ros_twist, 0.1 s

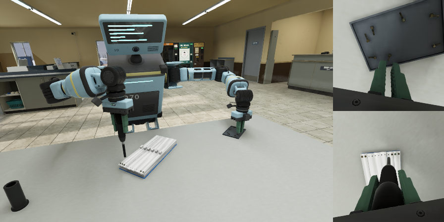R 549 -121 204, 2 -1 -100, -59 -81 0, 34. L 435 538 37, 0 -1 -100, -11 99 -1, 10. Base. Camera 1173 -84 474, -92 23 -32, 25 97 -4

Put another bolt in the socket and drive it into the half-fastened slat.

right_twist: {linear: {x: 0.000, y: 0.000, z: 0.000}, angular: {x: 0.00, y: 0.00, z: 0.00}}
right_gripper: {position: 0.000}
left_twist: {linear: {x: -0.017, y: 0.000, z: -0.020}, angular: {x: 0.01, y: -0.25, z: 0.00}}
left_gripper: {position: 0.010}
cmd_vel: {linear: {x: 0.000, y: 0.000}, angular: {z: 0.00}}
